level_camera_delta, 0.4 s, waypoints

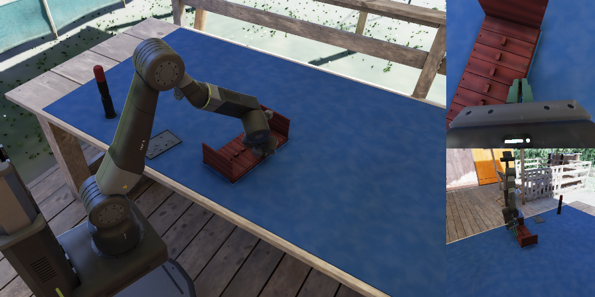R 128 925 967, 18 89 42, 93 -1 -38, 6. Base. Camera 958, -1 68 73, 100 2 0

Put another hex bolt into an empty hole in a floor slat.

R501501499500500500494 B500500500
